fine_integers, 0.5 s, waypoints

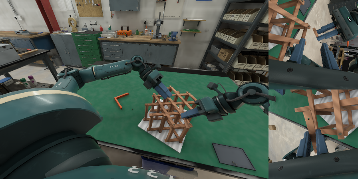R 434 70 231, -22 59 -78, 72 -45 -54, 13. L 450 176 274, 3 -86 -51, -38 -49 79, 37. Base. Head 42 38. Camera 94 57 578, 59 53 -62, 67 -74 0
43384,7041,23149,-22205,-10700,-855,1310,45018,17576,27406,20849,-3926,2686,3675,0,0,0,7316,6633

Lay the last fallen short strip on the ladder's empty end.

42419,7518,21949,-26819,-14053,-242,0,42498,23377,27406,26302,-4824,1420,3675,-4,20,0,7303,6634
